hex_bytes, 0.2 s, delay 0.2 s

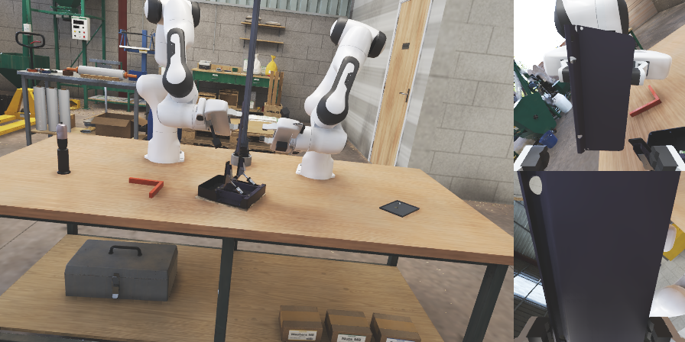R -38 233 1313, 100 -3 -7, 7 60 79, 73. L 54 264 1292, -100 -3 -3, -4 61 79, 80. Camera 527, 3 30 95, 99 -10 0

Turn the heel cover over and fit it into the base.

8008007FF8008008002FB802806834800800800000
